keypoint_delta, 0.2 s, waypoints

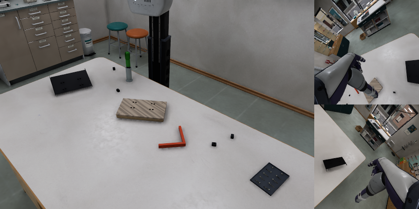R -651 224 1695, 0 100 0, -44 0 -90, 72, tips 15 -12 123, 15 105 124, 6 44 74, -10 40 66, -21 39 59. L -348 218 1307, 0 100 0, 44 0 90, 72, tips 15 12 123, 15 -105 124, 6 -44 74, -10 -40 66, -21 -39 60. Base. Camera 856, 0 59 81, 100 0 0

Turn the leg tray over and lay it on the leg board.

R501499499502501505498501496t500500500i500500501m500500501r500500500l500500500 L501500499499500497503500505t500500500i500500501m500500500r500500500l500500500 B487452512
